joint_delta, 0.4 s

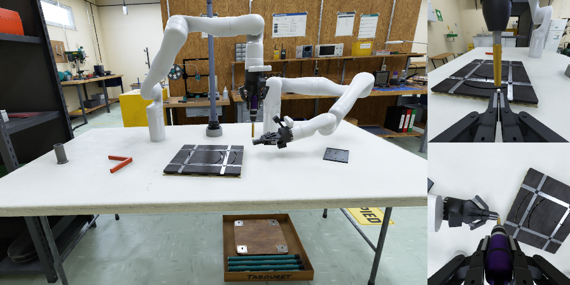R joints 40 52 -55 54 40 90 112, 357 185 243, 0 -1 -100, 24 -97 1, 31. L joints -72 91 -57 120 3 37 120, 356 208 73, 1 -98 -22, -100 -1 0, 1. Camera 1373 41 430, -94 -3 -33, -2 100 -4

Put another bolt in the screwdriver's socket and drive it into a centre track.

R495496507520493480456490 L500500500500500500500499
